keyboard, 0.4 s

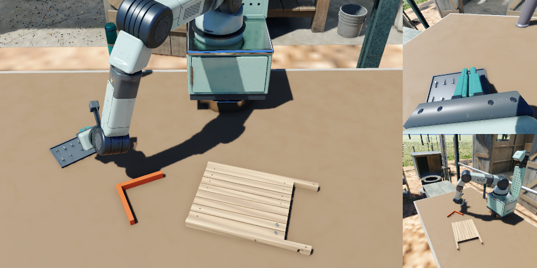R -352 877 979, -53 49 69, 79 0 61, 6. Camera 915, 0 67 74, 100 0 0

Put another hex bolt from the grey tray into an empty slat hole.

> d50 r31 s24 k6 l4 x6
